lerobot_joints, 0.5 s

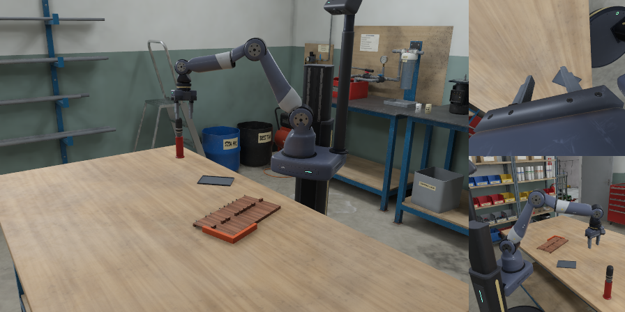R joints 69 40 59 8 81 50, 278 -493 255, 13 6 -99, -86 51 -8, 56. Torso joints 466. Base. Camera 1839 624 660, -84 -46 -30, -48 88 0
{"j1.pos": 69.5, "j2.pos": 40.0, "j3.pos": 59.1, "j4.pos": 7.8, "j5.pos": 81.2, "j6.pos": 49.6, "grip.pos": 51, "t1.pos": 466.0, "forward.pos": 0.0, "left.pos": 0.0, "turn_left.pos": 0.0}

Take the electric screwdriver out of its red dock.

{"j1.pos": 78.7, "j2.pos": 47.8, "j3.pos": 46.3, "j4.pos": 2.1, "j5.pos": 86.1, "j6.pos": 42.7, "grip.pos": 51, "t1.pos": 466.0, "forward.pos": 0.1, "left.pos": 0.2, "turn_left.pos": 0.0}
